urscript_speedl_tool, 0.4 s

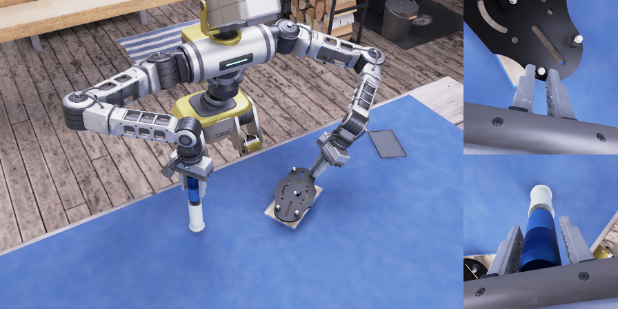R -109 927 866, 0 100 0, -90 0 44, 46. L 271 1028 1040, -47 88 -10, -28 -4 96, 15. Base. Camera 1854, 0 68 74, 100 0 0

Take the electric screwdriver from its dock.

speedl(in_tool([0.001, -0.001, 0.007, 0.00, 0.00, 0.00]), a=5) # right
rq_move(144) # right
speedl(in_tool([0.000, 0.000, 0.000, 0.00, 0.00, 0.00]), a=5) # left
rq_move(220) # left
set_base([0.000, 0.000, 0.000])
